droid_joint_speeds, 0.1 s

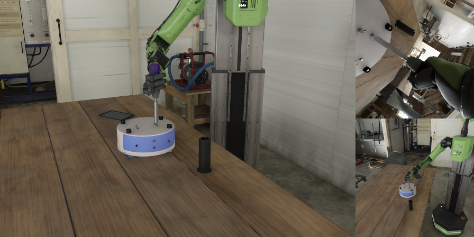R joints -11 41 105 -16 -50, 541 -402 246, 78 -61 -16, 59 79 -14, 0, tips 35 64 102, 19 37 69, 6 37 68, -9 33 64. Torso joints 805. Base. Camera 1683 -237 508, -95 -4 -31, -4 100 -1

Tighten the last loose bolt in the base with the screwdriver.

[-0.02, 0.14, 0.15, -0.12, 0.11, 1.00, 0.000, 0.000, 0.000, 0.000, 0.000, 0.000, 0.000, 0.000, 0.000, 0.000, 0.000, 0.000, -0.139, 0.000, 0.000, 0.00]
